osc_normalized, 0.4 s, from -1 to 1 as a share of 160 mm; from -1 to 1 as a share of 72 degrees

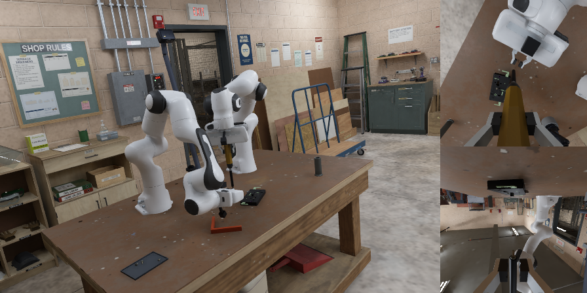R 480 -213 126, -22 97 -13, -97 -22 0, 13. L 473 -183 310, 0 1 -100, -77 -63 -1, 28. Camera 1510 -1163 643, -73 66 -21, 69 72 -13

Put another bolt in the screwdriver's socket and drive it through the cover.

[0.023, -0.410, 0.005, -0.106, -0.104, 0.017, 0.66, -0.100, 0.243, -0.029, 0.000, 0.000, 0.000, 1.00]
